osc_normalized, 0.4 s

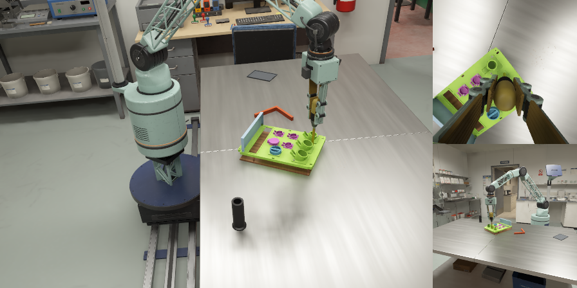R -47 -890 946, 0 1 -100, -64 -77 -1, 34. Base. Camera -1257 -1310 1708, 66 49 -57, 55 -83 -9

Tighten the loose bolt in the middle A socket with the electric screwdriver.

[0.000, 0.000, 0.000, 0.000, 0.000, 0.000, 0.72, 0.000, 0.000, 0.000]
